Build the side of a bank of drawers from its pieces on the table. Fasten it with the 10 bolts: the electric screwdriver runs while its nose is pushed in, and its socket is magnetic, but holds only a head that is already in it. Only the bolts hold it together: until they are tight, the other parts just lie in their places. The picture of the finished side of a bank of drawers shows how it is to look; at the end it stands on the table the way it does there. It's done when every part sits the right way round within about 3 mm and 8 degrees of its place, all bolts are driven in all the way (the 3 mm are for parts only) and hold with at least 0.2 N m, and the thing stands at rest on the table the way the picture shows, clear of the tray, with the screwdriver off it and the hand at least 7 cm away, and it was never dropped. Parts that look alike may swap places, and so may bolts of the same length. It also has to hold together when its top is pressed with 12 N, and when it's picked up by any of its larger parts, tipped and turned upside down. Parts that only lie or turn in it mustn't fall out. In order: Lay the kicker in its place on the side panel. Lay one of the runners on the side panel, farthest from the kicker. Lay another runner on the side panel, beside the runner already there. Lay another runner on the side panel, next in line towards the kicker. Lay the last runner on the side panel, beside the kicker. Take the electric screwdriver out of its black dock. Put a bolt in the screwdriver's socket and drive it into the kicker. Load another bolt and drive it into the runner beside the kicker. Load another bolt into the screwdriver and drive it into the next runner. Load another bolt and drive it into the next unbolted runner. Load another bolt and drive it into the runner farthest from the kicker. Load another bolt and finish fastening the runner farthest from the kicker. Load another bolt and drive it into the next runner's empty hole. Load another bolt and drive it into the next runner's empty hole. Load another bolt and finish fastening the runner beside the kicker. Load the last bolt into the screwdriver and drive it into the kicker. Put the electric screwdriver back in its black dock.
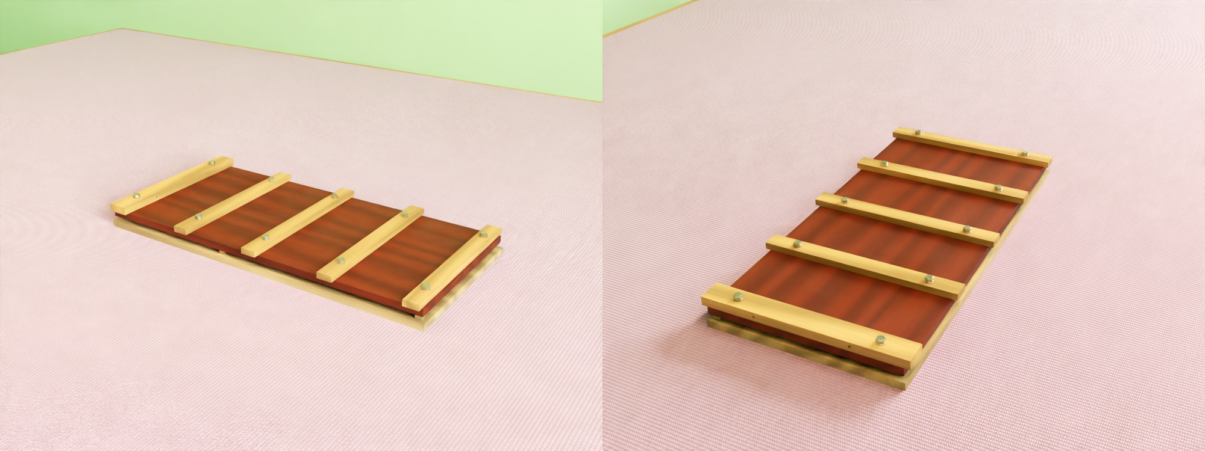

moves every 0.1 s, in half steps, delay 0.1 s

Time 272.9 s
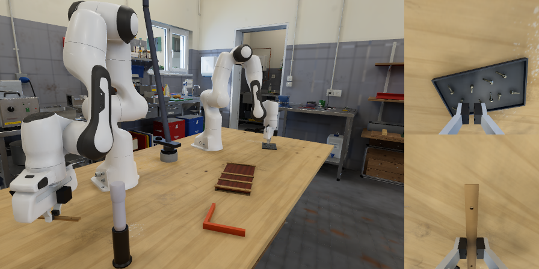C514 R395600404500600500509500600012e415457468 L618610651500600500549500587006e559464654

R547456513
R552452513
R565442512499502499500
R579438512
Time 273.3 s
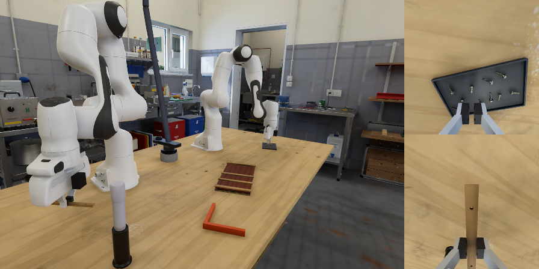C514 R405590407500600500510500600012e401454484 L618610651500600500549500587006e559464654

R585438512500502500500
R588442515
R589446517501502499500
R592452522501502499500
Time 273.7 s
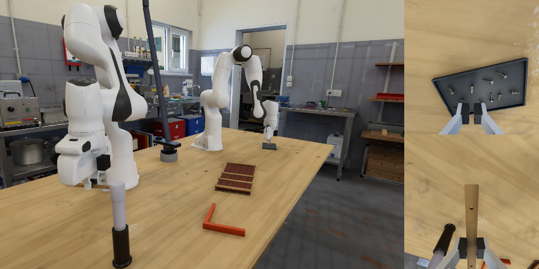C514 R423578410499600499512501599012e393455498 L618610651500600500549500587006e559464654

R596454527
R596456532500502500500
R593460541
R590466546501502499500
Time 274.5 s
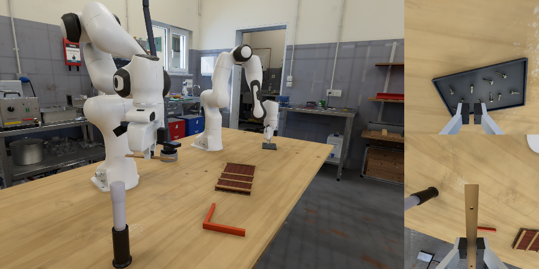C514 R461561426499600499516501599012e389456505 L618610651500600500549500587006e559464654

R578484572
R575488577501500499500
R571492584501502499500
R568494587
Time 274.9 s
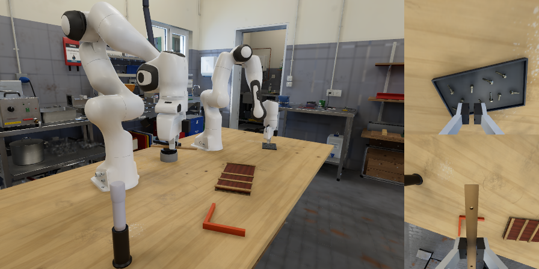C514 R477558441499600499518501598012e390456505 L618610651500600500549500587006e559464654

R565500587501502499500
R565506584
R567514583
R570520580503502500500
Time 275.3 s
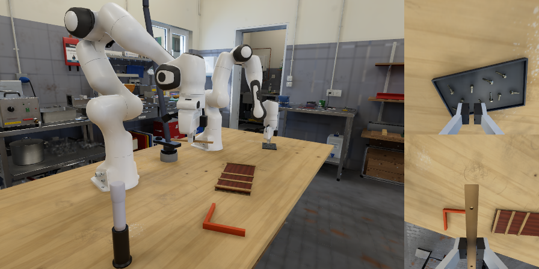C514 R491557459499600499520501598012e393455504 L618610651500600500549500587006e559464654

R570524580
R571528579503502497500
R571530579
R570534577501502499500
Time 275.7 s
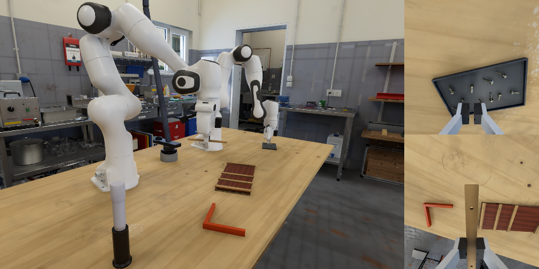C514 R505562476499600499522501598012e405453501 L618610651500600500549500587006e559464654

R568540579
R567546580
R564546577501502499500
R561548574
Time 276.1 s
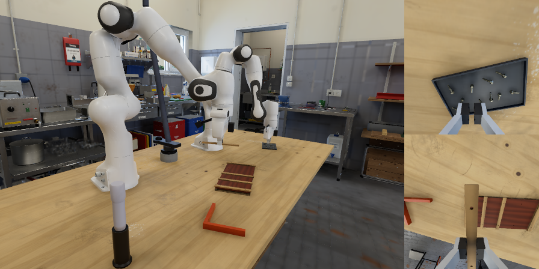C514 R520570492499600499524501597012e422453498 L618610651500600500549500587006e559464654

R558552577503502497500
R554556578
R553558577503502497500
R553562577
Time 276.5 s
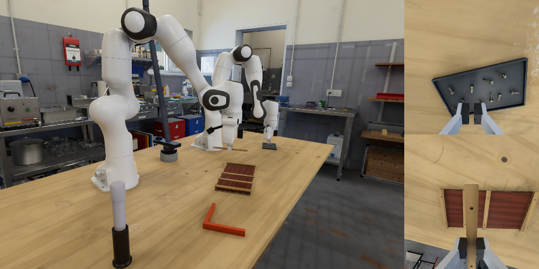C514 R532580507499600499526501597012e440458495 L618610651500600500549500587006e559464654

R549566576501502499500
R543570573
R535570564501502499500e570548521
R528566551
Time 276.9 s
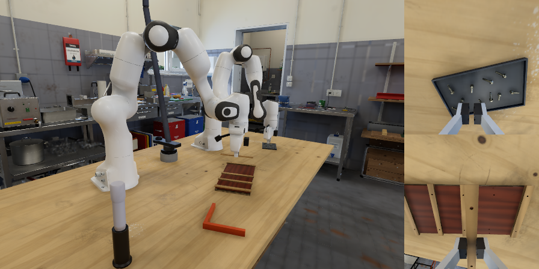C514 R542593523499600499527501596012e457467496 L618610651500600500549500587006e559464654

R521560541
R512554530
R507544518
R504532507
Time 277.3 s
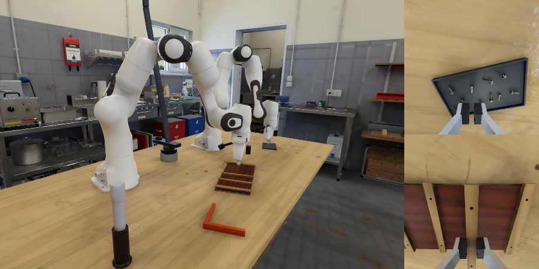C514 R546605531499600499528501596012e468475500 L618610651500600500549500587006e559464654

R504520504
R501512504
hold
hold
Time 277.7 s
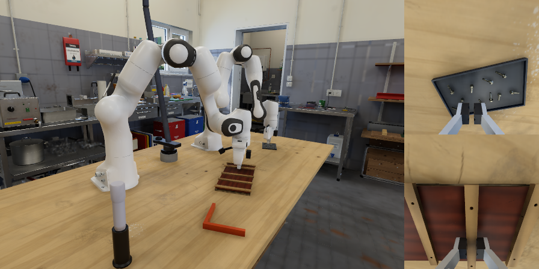C514 R547611532500600500528500596012e471479501 L618610651500600500549500587006e559464654

hold
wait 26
R500502500
R500506500
R501508501500502500500
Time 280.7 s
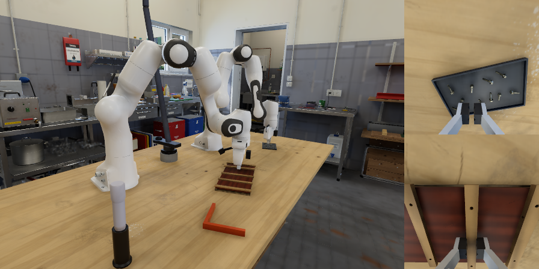C514 R547611532500600500528500596012e471479501 L618610651500600500549500587006e559464654

R501510501
R501510499
R501508499
R503504500
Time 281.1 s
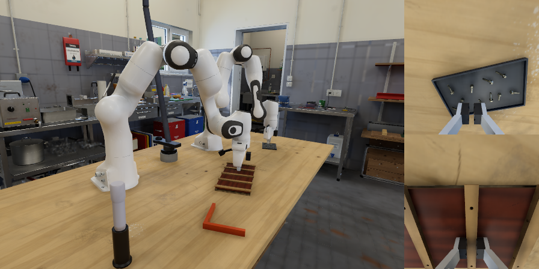C514 R547613532500600500529500596012e472480501 L618610651500600500549500587006e559464654

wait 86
R500502500500500500515
R500502500500500500504
hold
hold
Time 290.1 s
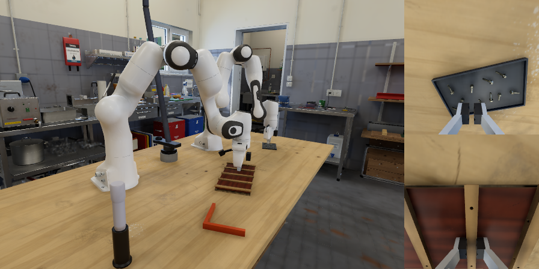C514 R547613532500600500529500596013e473480501 L618610651500600500549500587006e559464654

R501498499501500499507
hold
R501498499500500500500
hold
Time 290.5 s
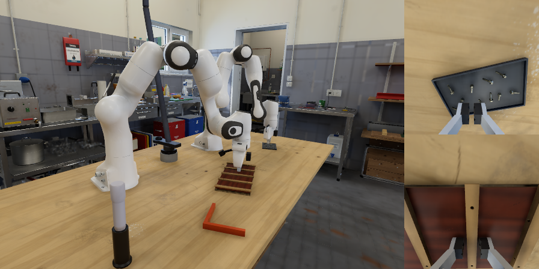C514 R548613532500600500529499596023e473480501 L618610651500600500549500587006e559464654

R500498500
R500494500
R499484499
R497472497
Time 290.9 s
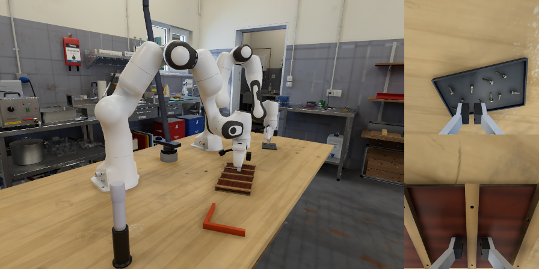C514 R548613532500600500529500596023e472480501 L618610651500600500549500587006e559464654

R494462491
R487458481500502500500
R481454469
R471452456500504500500
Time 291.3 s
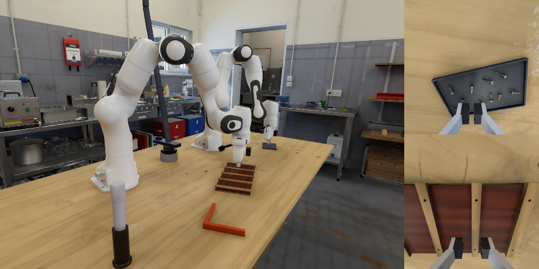C514 R546606530501600500529500596023e468475500 L618610651500600500549500587006e559464654

R463452442501504501505
R454458430500504503500
R450462423499506501500
R447466420499506501500
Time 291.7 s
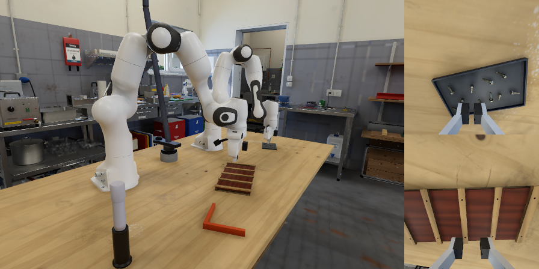C514 R538596518501600500532499595024e456466496 L618610651500600500549500587006e559464654

R446466419500506503504
R444468417500506503500
R444468417500506500500
R444468414499506501500
